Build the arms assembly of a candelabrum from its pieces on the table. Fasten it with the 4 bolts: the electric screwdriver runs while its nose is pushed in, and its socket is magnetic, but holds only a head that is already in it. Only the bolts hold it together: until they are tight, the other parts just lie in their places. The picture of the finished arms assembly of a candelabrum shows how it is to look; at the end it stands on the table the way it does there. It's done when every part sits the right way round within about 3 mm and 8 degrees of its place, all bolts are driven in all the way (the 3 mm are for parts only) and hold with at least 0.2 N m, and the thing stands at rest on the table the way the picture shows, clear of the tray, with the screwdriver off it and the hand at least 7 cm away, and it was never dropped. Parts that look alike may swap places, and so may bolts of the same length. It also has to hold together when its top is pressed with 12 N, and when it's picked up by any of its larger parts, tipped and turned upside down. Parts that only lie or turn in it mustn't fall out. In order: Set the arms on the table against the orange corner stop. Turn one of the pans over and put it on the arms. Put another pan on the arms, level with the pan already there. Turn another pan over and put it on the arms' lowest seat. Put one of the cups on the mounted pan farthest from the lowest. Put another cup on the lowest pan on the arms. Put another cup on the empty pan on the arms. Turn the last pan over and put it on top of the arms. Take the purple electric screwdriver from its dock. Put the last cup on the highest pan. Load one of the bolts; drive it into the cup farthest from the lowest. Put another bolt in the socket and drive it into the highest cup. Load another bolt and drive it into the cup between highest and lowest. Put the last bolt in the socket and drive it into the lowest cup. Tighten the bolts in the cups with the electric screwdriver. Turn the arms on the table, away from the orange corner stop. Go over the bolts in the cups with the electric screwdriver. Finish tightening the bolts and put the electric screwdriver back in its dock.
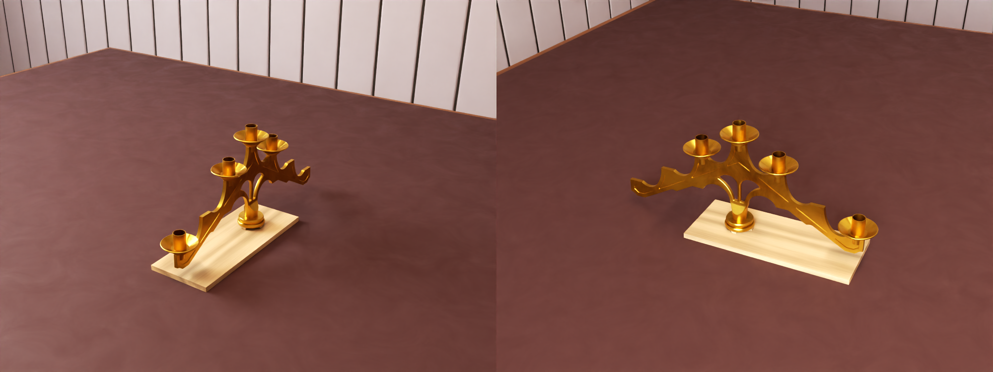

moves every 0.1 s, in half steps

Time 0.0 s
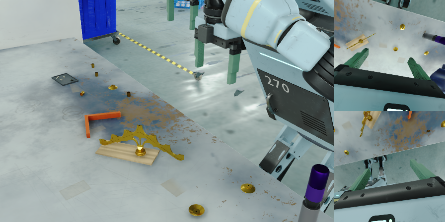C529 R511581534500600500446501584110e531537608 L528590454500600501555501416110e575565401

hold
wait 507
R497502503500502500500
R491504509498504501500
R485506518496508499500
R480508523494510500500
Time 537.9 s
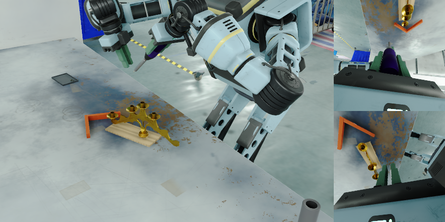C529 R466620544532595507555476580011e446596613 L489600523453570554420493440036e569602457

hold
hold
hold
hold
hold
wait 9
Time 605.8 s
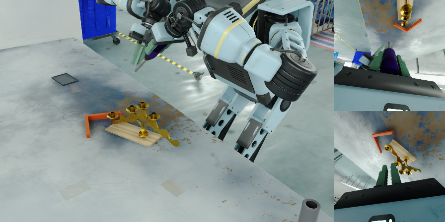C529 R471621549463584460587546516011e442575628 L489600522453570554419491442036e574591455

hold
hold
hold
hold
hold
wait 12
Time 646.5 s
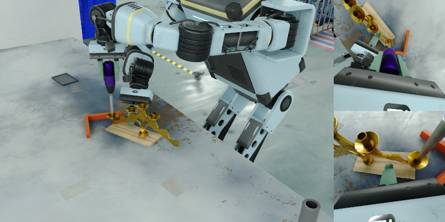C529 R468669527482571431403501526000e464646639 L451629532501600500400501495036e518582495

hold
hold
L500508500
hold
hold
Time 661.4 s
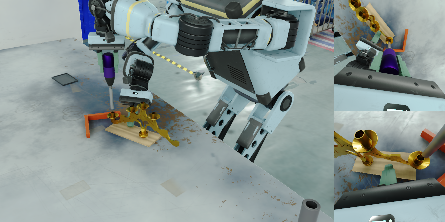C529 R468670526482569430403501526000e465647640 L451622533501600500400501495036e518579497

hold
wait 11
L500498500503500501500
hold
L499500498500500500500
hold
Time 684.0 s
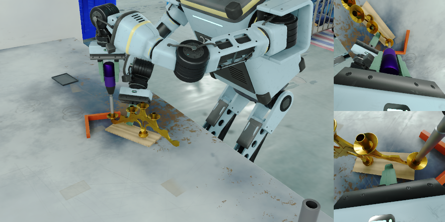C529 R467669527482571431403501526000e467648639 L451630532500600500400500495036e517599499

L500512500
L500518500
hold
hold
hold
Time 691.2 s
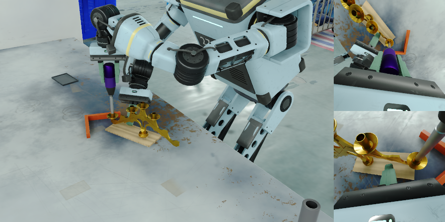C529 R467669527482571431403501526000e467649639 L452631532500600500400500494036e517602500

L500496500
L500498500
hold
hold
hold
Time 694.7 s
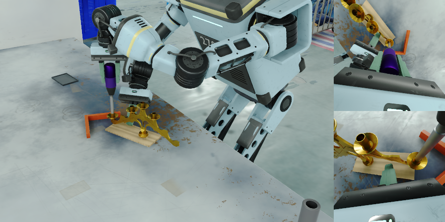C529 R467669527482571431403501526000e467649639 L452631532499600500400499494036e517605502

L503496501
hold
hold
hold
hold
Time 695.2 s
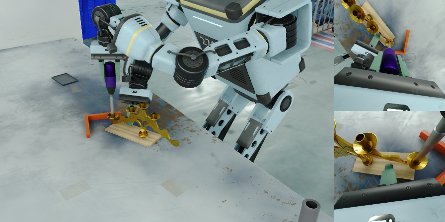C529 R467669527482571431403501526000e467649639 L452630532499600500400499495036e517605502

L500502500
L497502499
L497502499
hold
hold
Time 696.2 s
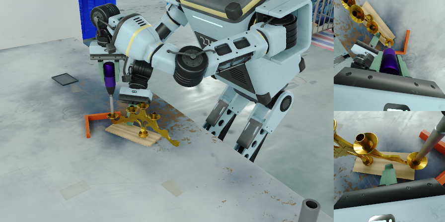C529 R467669527482571431403501526000e467649639 L452630532500600500400500495036e517604502

R500512500
R500514500
R502510499
R503512501 L500498500
L498484501
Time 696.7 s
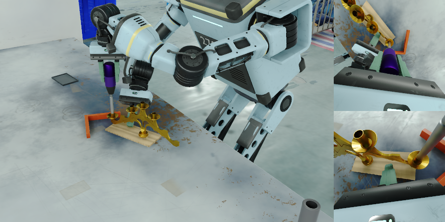C529 R467670527482570431403501526000e467649639 L452630532500600500400500495036e517604502

R501514502 L498466501e495468497
L499456503
L499464504e496466499
R501514502504500499500 L497478505
hold
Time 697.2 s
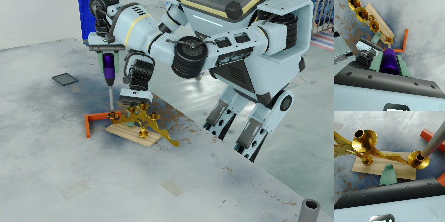C529 R467670527482570430403501526000e467649640 L451622532500600500400500495036e516597502

hold
hold
hold
hold
hold
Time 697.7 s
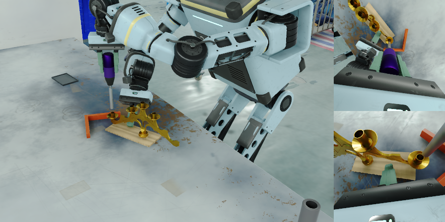C529 R467670526482570431403500526000e467649640 L451622533500600500400500495036e515597502

hold
hold
hold
hold
hold
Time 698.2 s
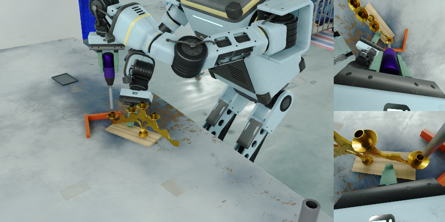C529 R467670526482570431403500526000e467649640 L451622533500600500400500495036e515597502

hold
hold
hold
hold
hold
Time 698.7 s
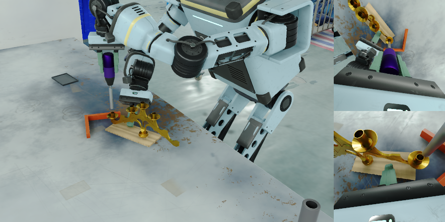C529 R467670526482570431403500526000e467649640 L451622533500600500400500495036e515597502

hold
hold
hold
hold
hold
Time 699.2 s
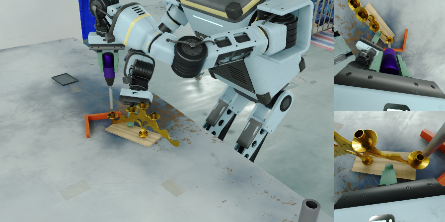C529 R467670526482570431403500526000e467649640 L451622533500600500400500495036e515597502

hold
hold
hold
hold
hold
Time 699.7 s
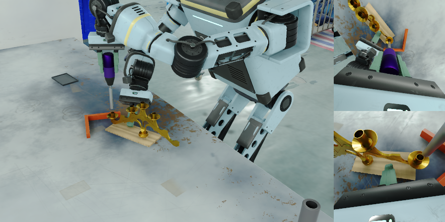C529 R467670526482570431403500526000e467649640 L451622533500600500400500495036e515597502

hold
hold
hold
hold
hold
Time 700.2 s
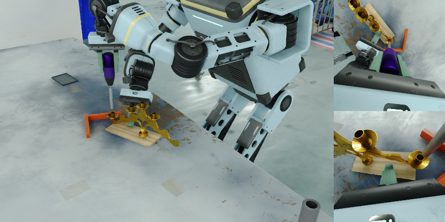C529 R467670526482570431403500526000e467649640 L451622533500600500400500495036e515597502

hold
hold
hold
hold
hold
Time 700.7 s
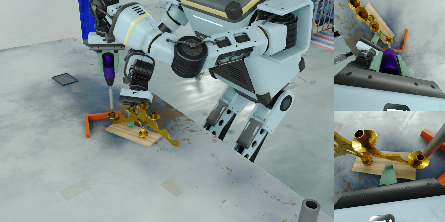C529 R467670526482570431403500526000e467649640 L451622533500600500400500495036e515597502

hold
hold
hold
hold
hold
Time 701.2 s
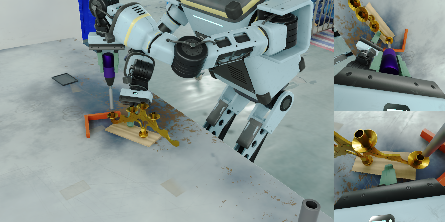C529 R467670526482570431403500526000e467649640 L451622533500600500400500495036e515597502

hold
hold
hold
hold
hold
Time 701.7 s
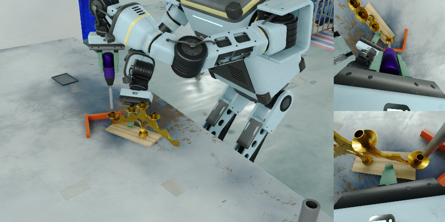C529 R467670526482570431403500526000e467649640 L451622533500600500400500495036e515597502

hold
hold
hold
hold
hold
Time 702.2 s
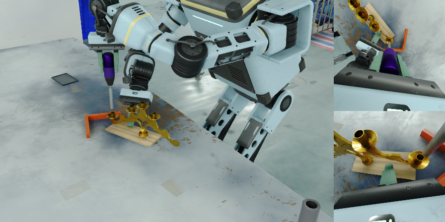C529 R467670526482570431403500526000e467649640 L451622533500600500400500495036e515597502

hold
hold
hold
hold
hold
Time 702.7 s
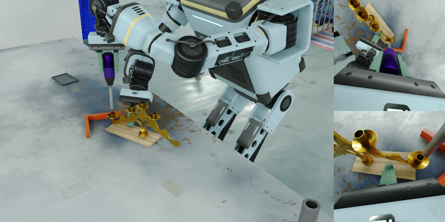C529 R467670526482570431403500526000e467649640 L451622533500600500400500495036e515597502

hold
hold
hold
hold
hold
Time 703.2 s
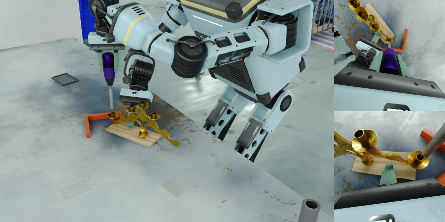C529 R467670526482570431403500526000e467649640 L451622533500600500400500495036e515597502

hold
hold
hold
hold
hold
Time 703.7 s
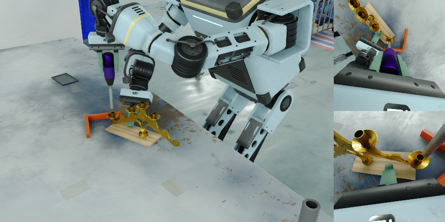C529 R467670526482570431403500526000e467649640 L451622533500600500400500495036e515597502

hold
hold
hold
hold
hold
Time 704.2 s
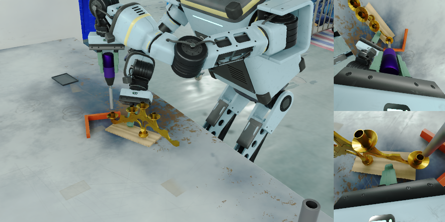C529 R467670526482570431403500526000e467649640 L451622533500600500400500495036e515597502

hold
hold
hold
hold
hold
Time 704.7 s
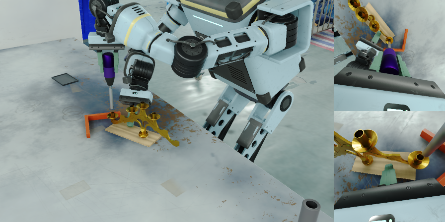C529 R467670526482570431403500526000e467649640 L451622533500600500400500495036e515597502

hold
hold
hold
hold
hold
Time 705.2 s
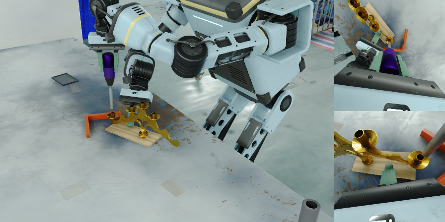C529 R467670526482570431403500526000e467649640 L451622533500600500400500495036e515597502

hold
hold
hold
hold
hold
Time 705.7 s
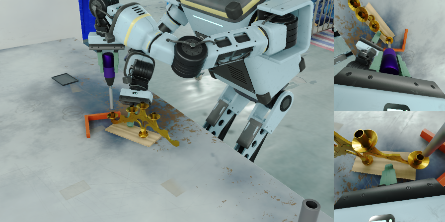C529 R467670526482570431403500526000e467649640 L451622533500600500400500495036e515597502

hold
hold
hold
hold
hold
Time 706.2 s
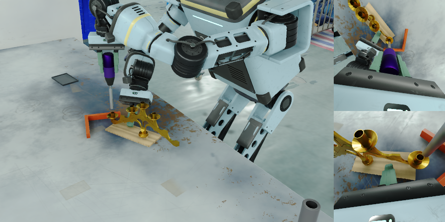C529 R467670526482570431403500526000e467649640 L451622533500600500400500495036e515597502

hold
hold
hold
hold
hold
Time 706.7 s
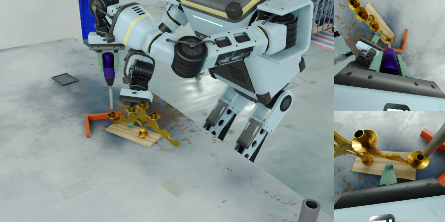C529 R467670526482570431403500526000e467649640 L451622533500600500400500495036e515597502

hold
hold
hold
hold
hold
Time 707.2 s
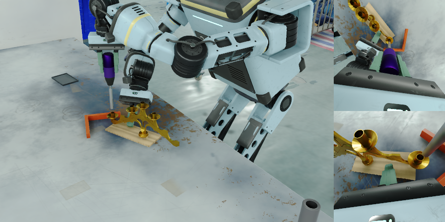C529 R467670526482570431403500526000e467649640 L451622533500600500400500495036e515597502

hold
hold
hold
hold
hold
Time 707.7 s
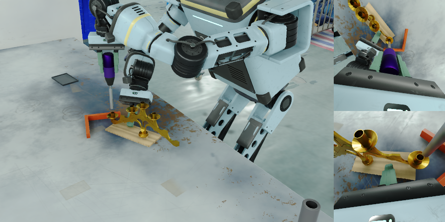C529 R467670526482570431403500526000e467649640 L451622533500600500400500495036e515597502

hold
hold
hold
hold
hold
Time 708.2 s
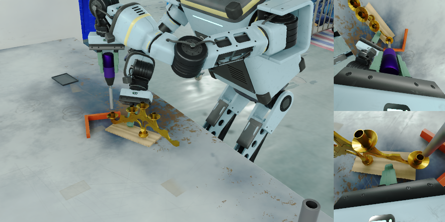C529 R467670526482570431403500526000e467649640 L451622533500600500400500495036e515597502

hold
hold
hold
hold
hold
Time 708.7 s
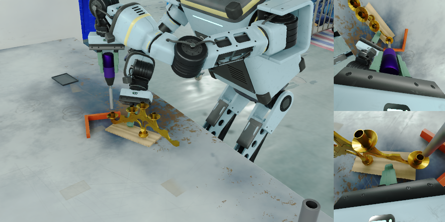C529 R467670526482570431403500526000e467649640 L451622533500600500400500495036e515597502

hold
hold
hold
hold
hold
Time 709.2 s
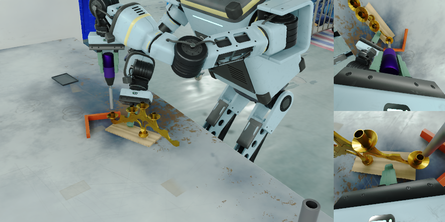C529 R467670526482570431403500526000e467649640 L451622533500600500400500495036e515597502

hold
hold
hold
hold
hold
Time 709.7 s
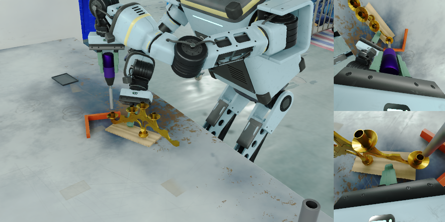C529 R467670526482570431403500526000e467649640 L451622533500600500400500495036e515597502

hold
hold
hold
hold
hold
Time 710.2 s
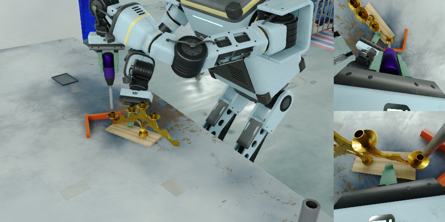C529 R467670526482570431403500526000e467649640 L451622533500600500400500495036e515597502

hold
hold
hold
hold
hold
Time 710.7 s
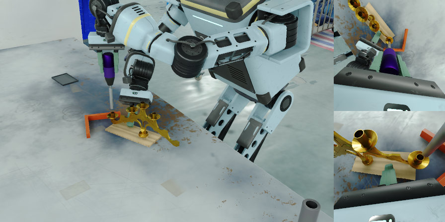C529 R467670526482570431403500526000e467649640 L451622533500600500400500495036e515597502

hold
hold
hold
hold
hold
